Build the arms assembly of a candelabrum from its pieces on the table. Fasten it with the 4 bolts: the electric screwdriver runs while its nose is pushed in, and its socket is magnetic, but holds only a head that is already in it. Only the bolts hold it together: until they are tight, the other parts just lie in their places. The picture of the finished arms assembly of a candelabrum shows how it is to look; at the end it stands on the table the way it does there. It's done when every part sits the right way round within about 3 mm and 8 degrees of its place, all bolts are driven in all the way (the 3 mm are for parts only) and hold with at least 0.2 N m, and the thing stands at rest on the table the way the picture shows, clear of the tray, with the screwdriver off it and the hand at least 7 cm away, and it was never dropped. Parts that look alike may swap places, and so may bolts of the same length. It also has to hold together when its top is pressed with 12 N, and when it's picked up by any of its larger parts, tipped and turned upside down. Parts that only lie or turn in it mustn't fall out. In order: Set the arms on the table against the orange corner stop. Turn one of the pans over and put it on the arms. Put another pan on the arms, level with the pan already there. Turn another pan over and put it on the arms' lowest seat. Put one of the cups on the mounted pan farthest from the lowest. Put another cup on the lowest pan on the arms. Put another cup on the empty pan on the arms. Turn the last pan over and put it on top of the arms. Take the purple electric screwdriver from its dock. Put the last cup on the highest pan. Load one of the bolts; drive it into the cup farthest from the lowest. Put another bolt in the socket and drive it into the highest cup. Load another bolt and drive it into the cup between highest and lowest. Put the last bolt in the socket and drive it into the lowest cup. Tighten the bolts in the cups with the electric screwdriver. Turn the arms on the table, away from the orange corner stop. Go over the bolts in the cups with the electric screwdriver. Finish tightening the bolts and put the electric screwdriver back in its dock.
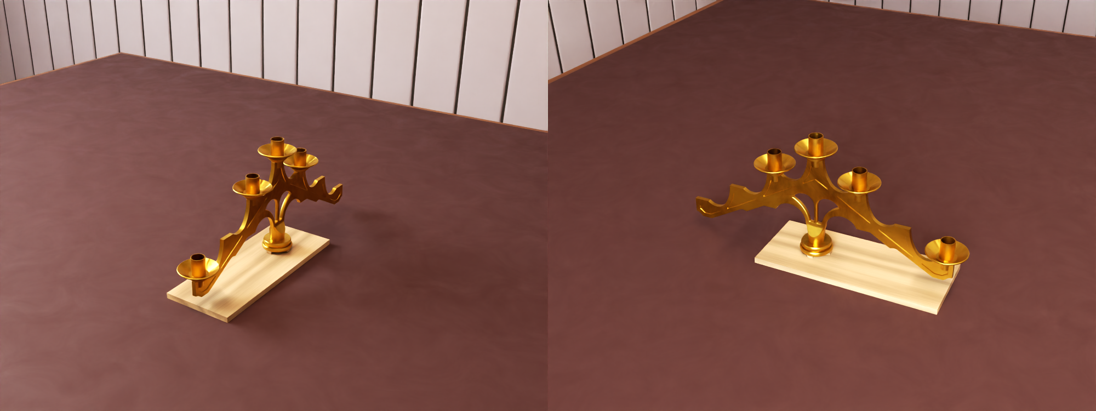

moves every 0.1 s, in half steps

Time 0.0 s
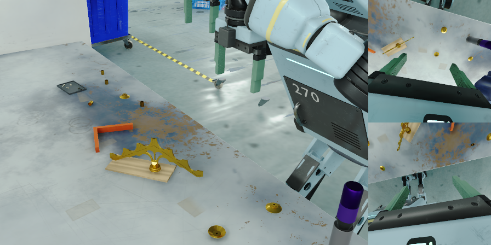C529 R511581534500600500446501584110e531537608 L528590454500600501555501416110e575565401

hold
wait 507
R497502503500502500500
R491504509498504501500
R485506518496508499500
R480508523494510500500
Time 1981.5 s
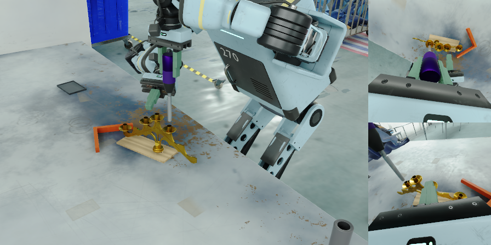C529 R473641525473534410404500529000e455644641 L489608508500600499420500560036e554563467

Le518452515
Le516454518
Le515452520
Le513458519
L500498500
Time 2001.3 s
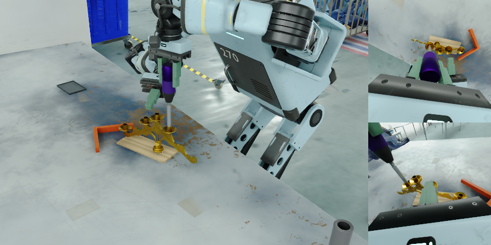C529 R473641525473534410404500529000e455644641 L489615507499600499420500560036e555562467

L500518500
hold
hold
L499514498
hold
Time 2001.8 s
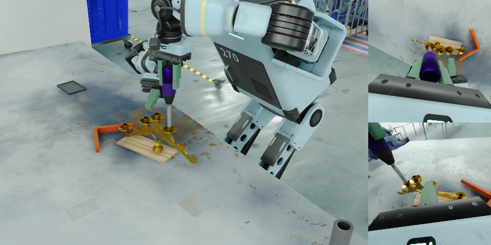C529 R473641525473534410404500529000e455644641 L489616507499600499420500560036e555563467

hold
hold
hold
hold
hold
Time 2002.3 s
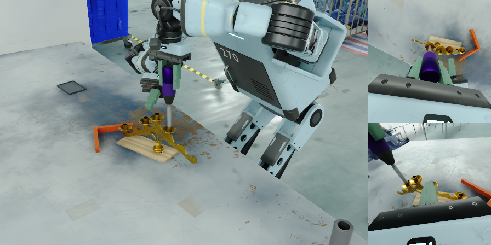C529 R473641525473534410404500529000e455644641 L489616507499600499420500560036e555563466

L500502500
L500494500
L500494500
hold
hold
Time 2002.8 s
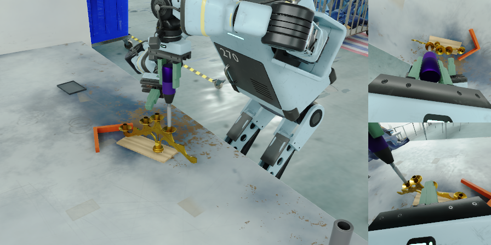C529 R473641525473534410404500529000e455644641 L489615507500600499420500560036e555563467

hold
Le461628479
hold
hold
hold
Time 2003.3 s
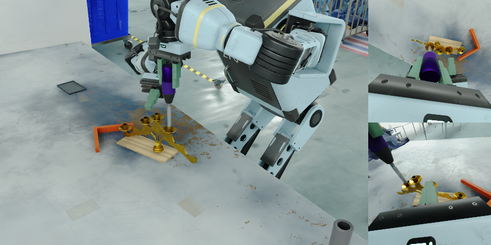C529 R473641525473534410404500529000e455644641 L489615506500600500420500560036e550579464

hold
hold
hold
L500496500
hold
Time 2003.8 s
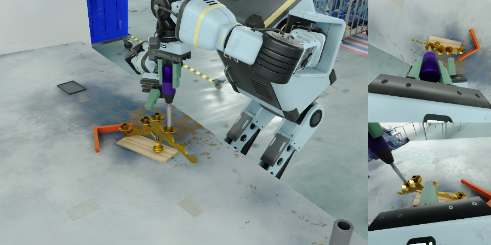C529 R473641525473534410404500529000e455644641 L489615507500600499420500560036e550579464

hold
hold
hold
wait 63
L500498500
L500500500
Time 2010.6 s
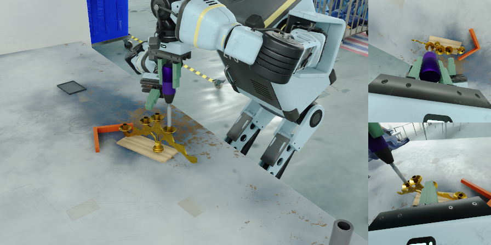C529 R473641525473534410404500529000e455644641 L489615507500600499420500560036e550579464

L500508500
L500516500
L500516500
hold
L499502498
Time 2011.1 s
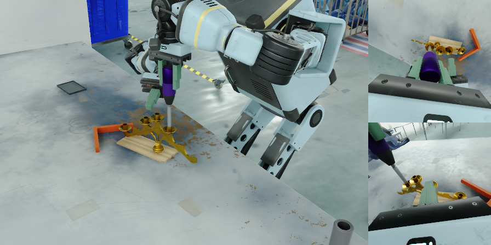C529 R473641525473534410404500529000e455644641 L489616507499600499420500560036e551580464

L499494498
L500496500
hold
hold
hold
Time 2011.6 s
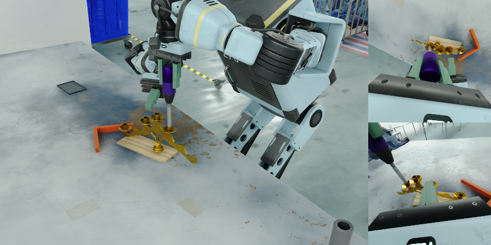C529 R473641525473534410404500529000e455644641 L489615507499600499420500560036e550579464

Le484546501
Re503494501
Le494514502
L500498500
hold
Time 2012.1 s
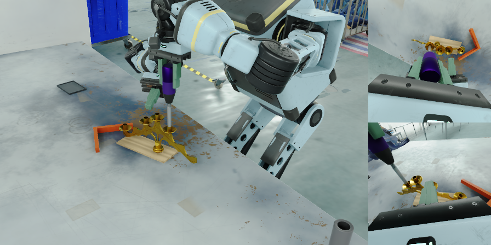C529 R473641525473534410404500529000e455643641 L489615507499600499420500560036e549585464

hold
hold
hold
hold
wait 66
Le506478500
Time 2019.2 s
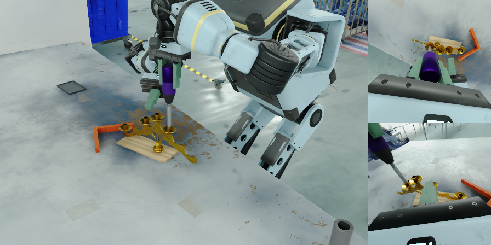C529 R473641525473534410404500529000e455644641 L489615506500600499420500560036e548585464

Re502502499 Le515456499
Le517448501
Le516450503
Le516444505
Le515446508
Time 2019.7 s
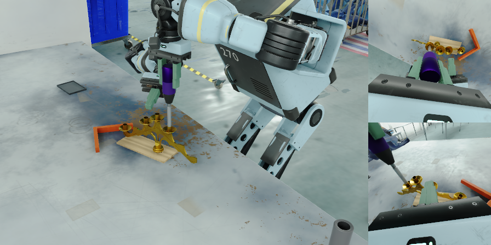C529 R473641525473534410404500529000e455643641 L489615506499600499420500560036e553572464

Le515448512
Le513448515
Le511454515
hold
hold
